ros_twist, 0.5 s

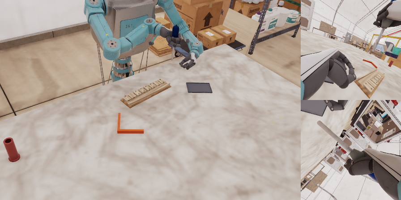R 534 21 316, 93 -36 -1, 37 93 2, 0, tips 36 63 103, 20 36 70, 6 35 69. L 473 129 99, -10 -92 -38, -96 19 -21, 0, tips 18 -40 106, 19 -53 108, 7 -44 69. Base. Camera 1548 -922 1060, -61 47 -64, 57 82 6

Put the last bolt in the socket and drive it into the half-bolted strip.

right_twist: {linear: {x: 0.000, y: 0.000, z: 0.000}, angular: {x: 0.00, y: 0.00, z: 0.00}}
right_gripper: {position: 0.000}
right_thumb: {thumb_x: 0.000, thumb_y: 0.000, thumb_z: 0.000}
right_index: {index_x: 0.000, index_y: 0.000, index_z: 0.000}
right_middle: {middle_x: -0.003, middle_y: 0.000, middle_z: 0.000}
left_twist: {linear: {x: -0.023, y: 0.019, z: -0.090}, angular: {x: 1.33, y: -0.17, z: 0.06}}
left_gripper: {position: 0.000}
left_thumb: {thumb_x: 0.000, thumb_y: 0.000, thumb_z: 0.000}
left_index: {index_x: 0.000, index_y: 0.000, index_z: 0.000}
left_middle: {middle_x: 0.000, middle_y: 0.000, middle_z: 0.000}
cmd_vel: {linear: {x: 0.000, y: 0.000}, angular: {z: 0.000}}
